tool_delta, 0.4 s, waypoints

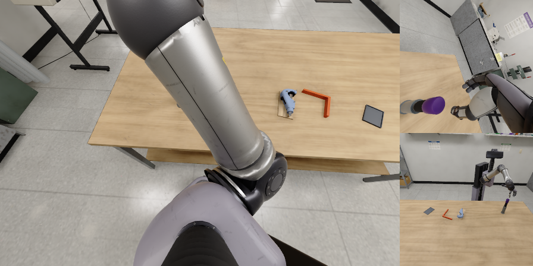R -122 288 441, -5 99 14, -95 0 -31, 43, tips 13 13 105, 20 68 105, 5 69 105, -8 34 55. Base. Head -40 64. Camera 560, 0 90 44, 100 0 0

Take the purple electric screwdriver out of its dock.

R499461505502525541509t500494500i500503500m500503500r500500501 B500500500
